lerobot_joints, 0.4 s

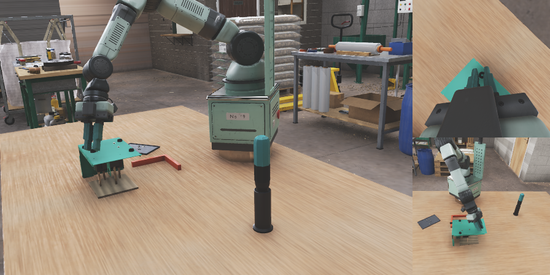R joints -23 53 34 97 -10 20 -50, 336 448 159, -8 46 -88, 99 17 0, 15. Camera -294 1335 479, 30 -91 -29, -95 -30 -5
{"j1.pos": -23.2, "j2.pos": 53.4, "j3.pos": 34.2, "j4.pos": 96.6, "j5.pos": -9.5, "j6.pos": 19.5, "j7.pos": -49.9, "grip.pos": 16}

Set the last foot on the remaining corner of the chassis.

{"j1.pos": -23.5, "j2.pos": 55.4, "j3.pos": 33.5, "j4.pos": 96.2, "j5.pos": -10.1, "j6.pos": 18.1, "j7.pos": -50.2, "grip.pos": 13}
